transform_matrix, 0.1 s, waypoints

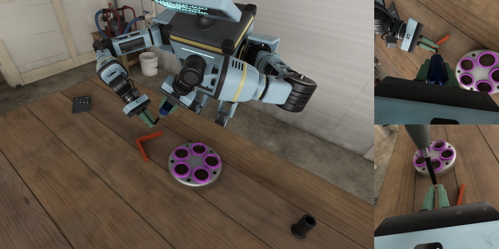R 488 -15 125, 1 77 -64, 100 0 1, 10. L 487 70 251, 1 -50 -87, -26 83 -48, 33. Base. Camera 962 459 713, -63 -39 -67, -56 83 4
right matrix: -0.005 1.000 0.007 0.488 0.635 -0.003 0.772 -0.015 0.772 0.008 -0.635 0.125; gripper: 0.010
left matrix: -0.965 -0.261 0.012 0.487 -0.232 0.835 -0.499 0.070 0.121 -0.484 -0.867 0.251; gripper: 0.033
base: 0.000 0.000 0.000

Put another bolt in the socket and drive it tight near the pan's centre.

right matrix: -0.007 1.000 0.010 0.488 0.635 -0.003 0.773 -0.018 0.773 0.012 -0.635 0.128; gripper: 0.011
left matrix: -0.963 -0.270 0.014 0.487 -0.240 0.831 -0.501 0.072 0.123 -0.486 -0.865 0.253; gripper: 0.000
